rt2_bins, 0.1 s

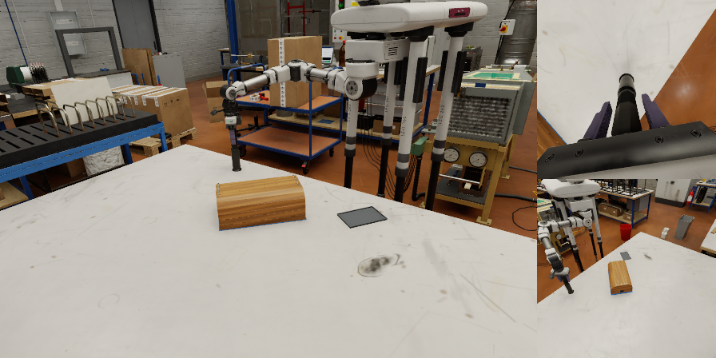R 660 -385 155, 0 0 -100, -53 -85 0, 52. Base. Camera 1323 1011 661, -47 -77 -42, -84 54 -5

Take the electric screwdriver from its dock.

0 128 128 128 128 128 128 227 128 128 128
